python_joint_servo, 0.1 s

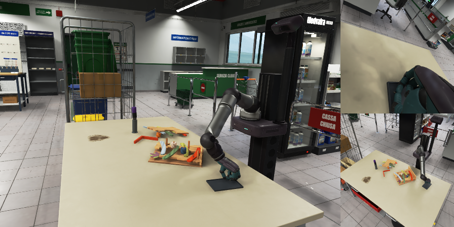R joints -29 75 6 46 31 76 -122, 498 398 -2, -3 1 -100, -78 63 3, 0, tips 18 41 105, 19 54 106, 7 44 65, -10 41 58, -21 40 53. Torso joints 643. Base. Camera 1198 1263 573, -38 -90 -22, -92 38 3
arm.servo_j([-0.514, 1.316, 0.101, 0.811, 0.548, 1.320, -2.132])
arm.gripper.move(0.000)
arm.move_thumb(0.018, 0.041, 0.105)
arm.move_index(0.019, 0.054, 0.106)
arm.move_middle(0.007, 0.044, 0.065)
arm.move_ring(-0.010, 0.041, 0.058)
arm.move_little(-0.021, 0.040, 0.053)
torso.move(0.643)
base.move(0.000, 0.000, 0.000)

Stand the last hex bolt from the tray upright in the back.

arm.servo_j([-0.513, 1.304, 0.102, 0.812, 0.546, 1.328, -2.126])
arm.move_thumb(0.018, 0.044, 0.103)
arm.move_index(0.020, 0.051, 0.105)
arm.move_middle(0.007, 0.045, 0.063)
arm.move_ring(-0.010, 0.042, 0.056)
arm.move_little(-0.021, 0.041, 0.052)
